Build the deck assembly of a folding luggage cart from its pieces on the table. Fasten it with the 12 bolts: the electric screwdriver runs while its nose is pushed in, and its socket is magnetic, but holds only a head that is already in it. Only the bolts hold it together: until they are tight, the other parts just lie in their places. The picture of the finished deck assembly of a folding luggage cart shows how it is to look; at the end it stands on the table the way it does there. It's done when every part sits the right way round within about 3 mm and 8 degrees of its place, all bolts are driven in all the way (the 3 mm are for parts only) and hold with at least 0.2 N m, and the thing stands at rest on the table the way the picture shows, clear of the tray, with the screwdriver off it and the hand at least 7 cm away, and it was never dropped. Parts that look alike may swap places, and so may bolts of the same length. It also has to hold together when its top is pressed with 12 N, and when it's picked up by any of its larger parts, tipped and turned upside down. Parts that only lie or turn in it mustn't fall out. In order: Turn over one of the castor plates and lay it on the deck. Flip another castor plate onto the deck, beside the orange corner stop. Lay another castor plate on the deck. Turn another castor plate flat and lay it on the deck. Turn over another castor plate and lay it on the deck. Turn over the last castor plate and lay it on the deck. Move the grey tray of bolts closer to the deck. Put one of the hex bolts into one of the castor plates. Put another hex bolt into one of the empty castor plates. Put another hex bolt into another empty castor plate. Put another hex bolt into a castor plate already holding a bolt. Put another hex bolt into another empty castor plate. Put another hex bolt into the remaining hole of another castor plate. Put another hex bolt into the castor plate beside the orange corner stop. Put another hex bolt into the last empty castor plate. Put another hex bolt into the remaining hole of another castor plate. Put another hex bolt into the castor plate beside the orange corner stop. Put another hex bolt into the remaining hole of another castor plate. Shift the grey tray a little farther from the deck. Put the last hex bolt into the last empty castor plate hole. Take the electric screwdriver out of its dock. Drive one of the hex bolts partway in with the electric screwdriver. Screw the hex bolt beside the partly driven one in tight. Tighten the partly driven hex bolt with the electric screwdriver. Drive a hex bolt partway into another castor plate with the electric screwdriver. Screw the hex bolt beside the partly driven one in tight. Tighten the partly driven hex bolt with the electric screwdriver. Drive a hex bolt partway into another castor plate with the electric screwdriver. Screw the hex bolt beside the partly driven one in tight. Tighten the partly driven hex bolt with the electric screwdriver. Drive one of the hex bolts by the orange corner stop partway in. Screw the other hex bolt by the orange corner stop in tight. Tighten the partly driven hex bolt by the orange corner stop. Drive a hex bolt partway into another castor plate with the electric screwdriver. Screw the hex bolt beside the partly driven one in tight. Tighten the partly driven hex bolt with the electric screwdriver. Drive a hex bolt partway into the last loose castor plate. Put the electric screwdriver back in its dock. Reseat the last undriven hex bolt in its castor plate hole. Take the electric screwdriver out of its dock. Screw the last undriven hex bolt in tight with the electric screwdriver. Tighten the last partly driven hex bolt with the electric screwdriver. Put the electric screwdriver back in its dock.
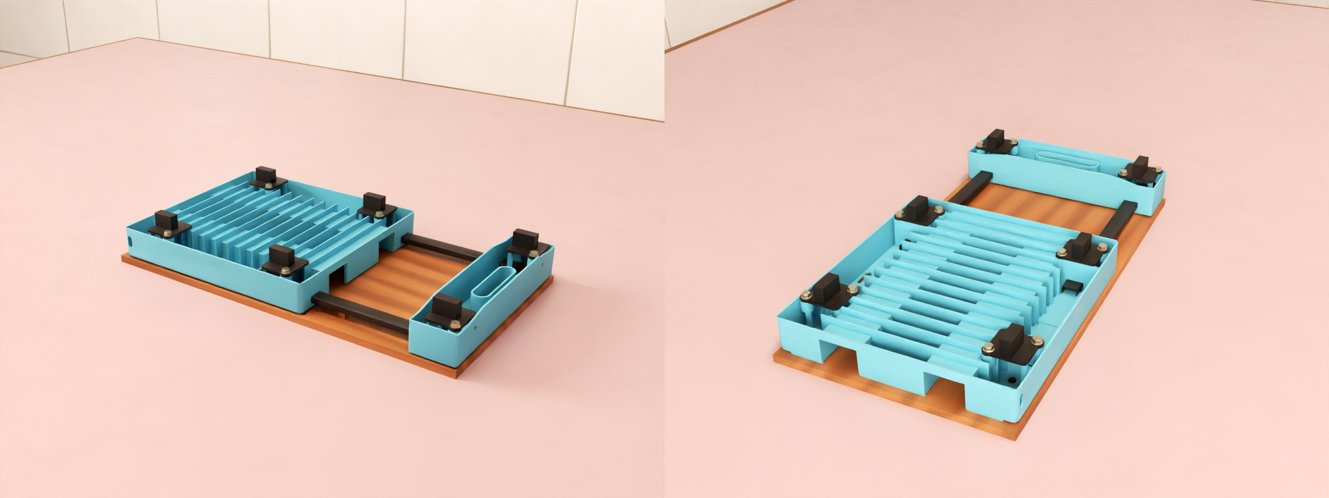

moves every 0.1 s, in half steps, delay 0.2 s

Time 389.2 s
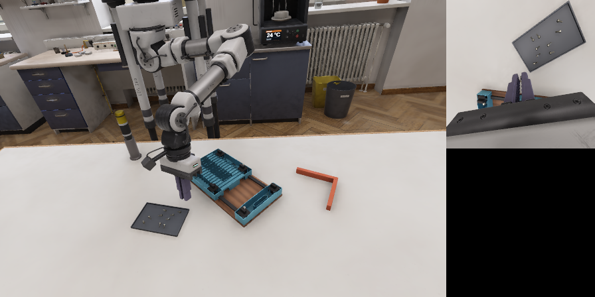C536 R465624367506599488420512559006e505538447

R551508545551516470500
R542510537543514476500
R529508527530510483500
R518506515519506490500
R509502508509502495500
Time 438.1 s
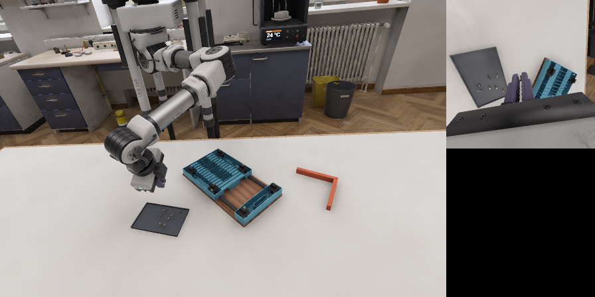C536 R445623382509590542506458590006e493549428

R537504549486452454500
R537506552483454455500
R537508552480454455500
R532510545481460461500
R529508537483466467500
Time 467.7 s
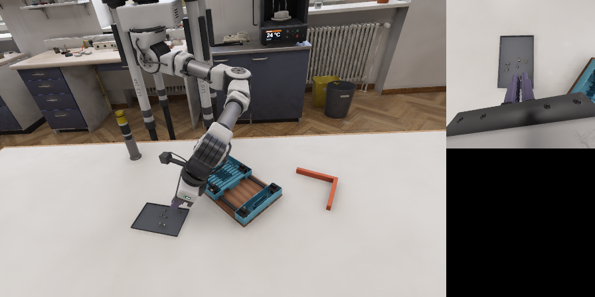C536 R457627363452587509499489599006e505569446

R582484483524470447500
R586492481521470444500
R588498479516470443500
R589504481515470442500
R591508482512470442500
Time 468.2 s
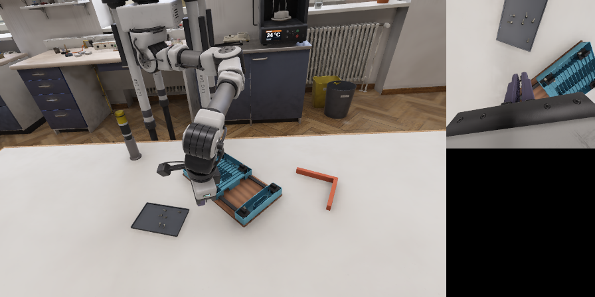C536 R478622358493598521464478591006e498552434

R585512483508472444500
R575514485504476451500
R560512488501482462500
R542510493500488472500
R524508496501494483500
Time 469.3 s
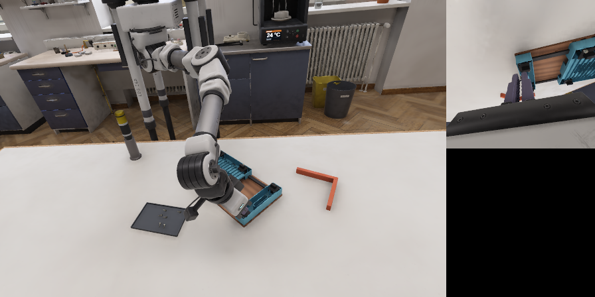C536 R502626353536588531434500576006e486550422

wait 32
R500506500
R497512500500498500500
R497522500499498502500
R498530499
R500530500
R498522499
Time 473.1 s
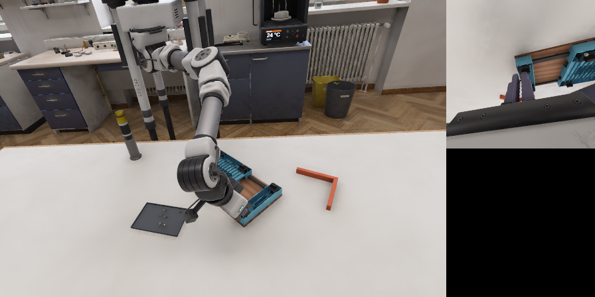C536 R502629353535588531434500575006e486553422

R500510500
R500506500
hold
R500504500
hold
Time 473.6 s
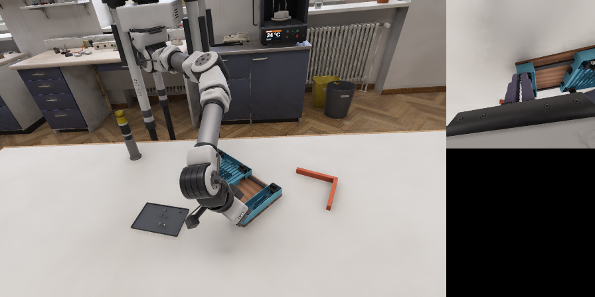C536 R502633353535588531434500575006e486555421

hold
hold
hold
hold
hold
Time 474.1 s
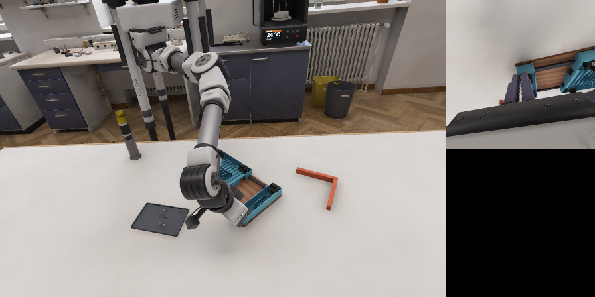C536 R502634353535588531434500575006e486555421

hold
hold
hold
R502502501
hold
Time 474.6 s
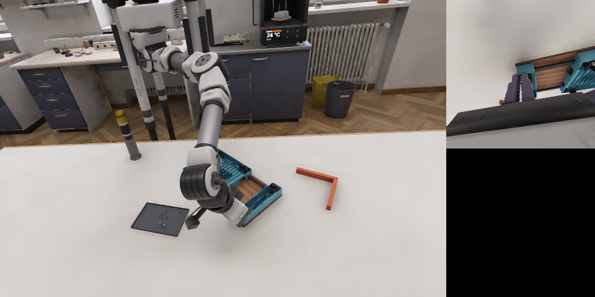C536 R502634353535588531434500575006e486555421

R503502500502500501514
R503500500502500501504
R500500500
hold
hold
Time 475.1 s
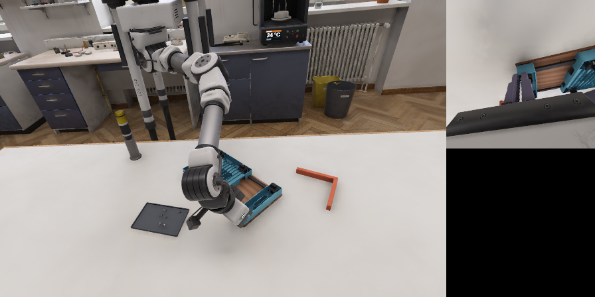C536 R502634353534588532434499575006e486555421

hold
hold
hold
hold
hold
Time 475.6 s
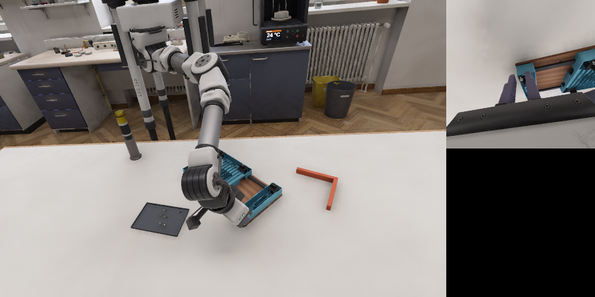C536 R502634353534588532434499575010e486555421

hold
hold
hold
hold
hold
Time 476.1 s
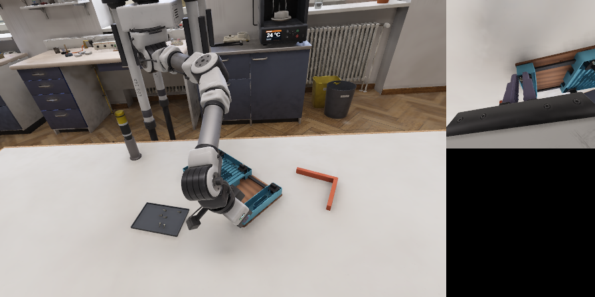C536 R502634353534588532434499575010e486555421

hold
hold
hold
hold
hold
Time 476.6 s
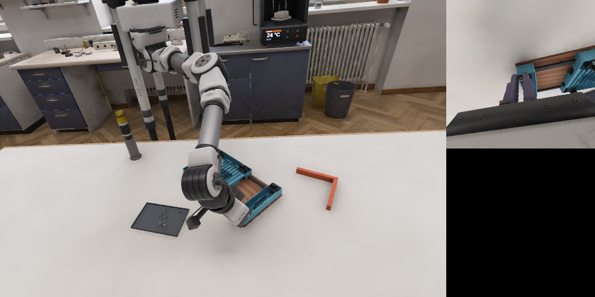C536 R502634353534588532434499575010e486555421

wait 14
R500492500
R500484500500500500504
R492472501500502503500
R480464502501504511500
R466468503501512530500
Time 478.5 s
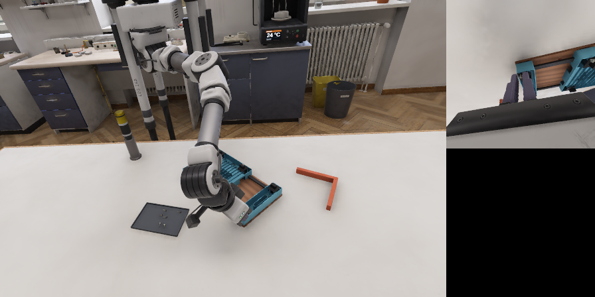C536 R502631353534588532434498575012e486553421

R456482505503520547500
R450494507502524557500
R445500509500526560500
R443504509496526561500
R441506508493526562500
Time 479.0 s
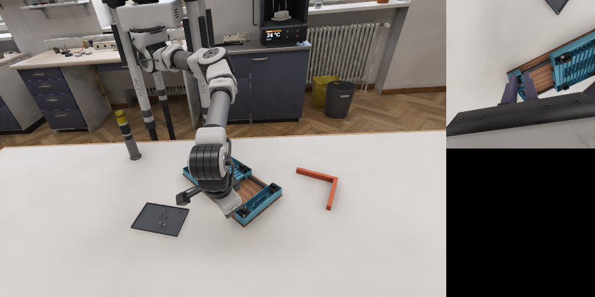C536 R490626355502596530454475585014e492554427

R440508507491526560500
R438510508487526559500
R437512510484524560500
R439514511481522560500
R437516510480522559500
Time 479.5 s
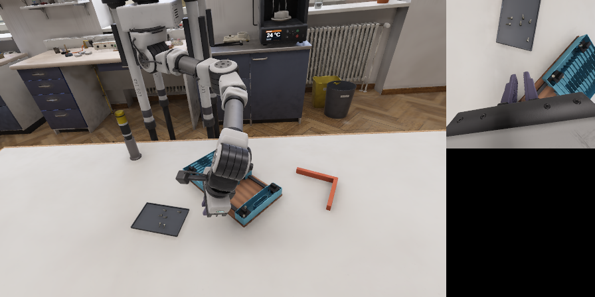C536 R474628357457587525493469595014e496566432

R437516510477520556500
R441516508478516552500
R450516507478512545500
R464512506483508533500
R475508505489506522500
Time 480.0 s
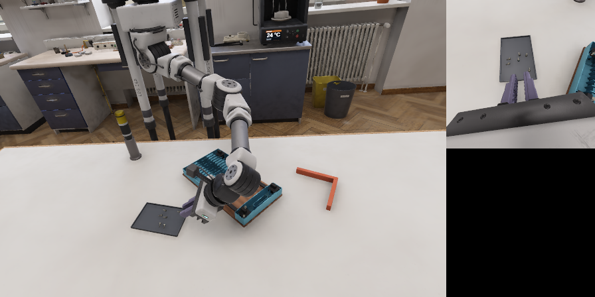C536 R458632360424562520520493598014e496583437

R486504501495502512500
hold
R499500502500500500500
hold
R500500500
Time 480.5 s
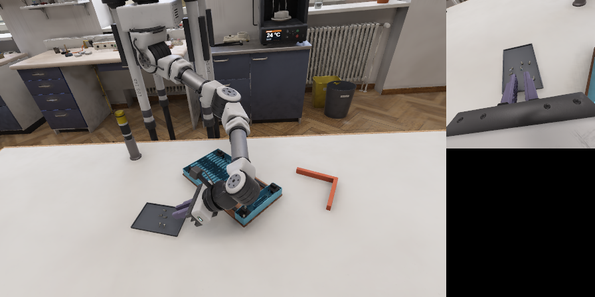C536 R455633360418554519522500597014e495588438

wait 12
R497502500
R490502502
R478506505500498500500
R465508507500496500500
R460512508500494500500
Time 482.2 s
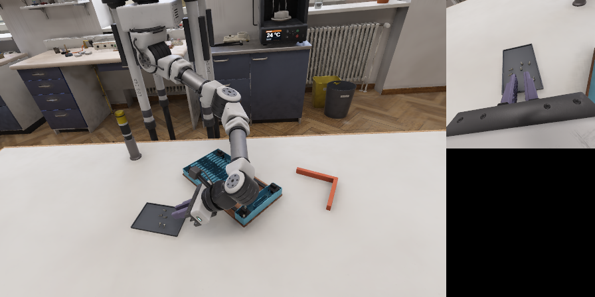C536 R453634361418555519522500597014e495588439

R461514509500494500500
R471518507
R483518504500498500500
R496516502
R500510500
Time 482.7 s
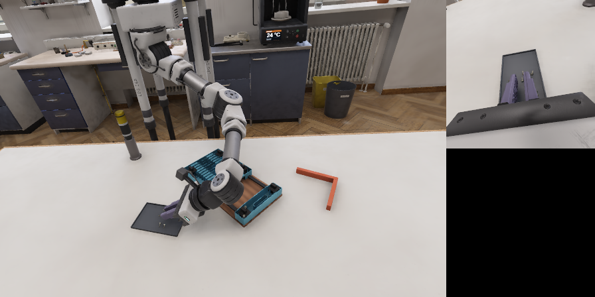C536 R444638362418555516519500598014e496593443

R500506500
R500504500
R500504500
hold
hold
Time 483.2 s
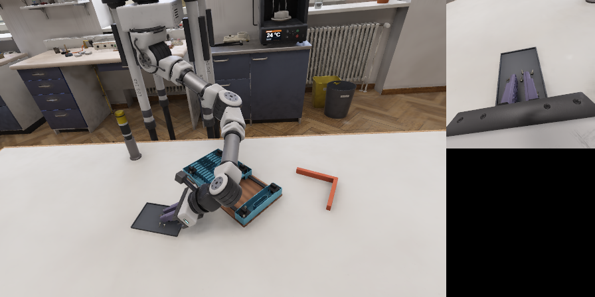C536 R444640363418555515518500598014e495593443

R500500500498500499486
hold
hold
hold
hold
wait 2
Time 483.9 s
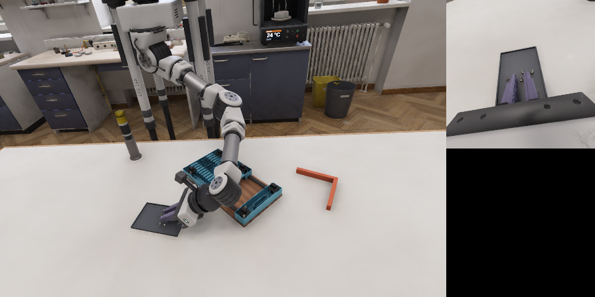C536 R444640363418555515518500598014e495593443

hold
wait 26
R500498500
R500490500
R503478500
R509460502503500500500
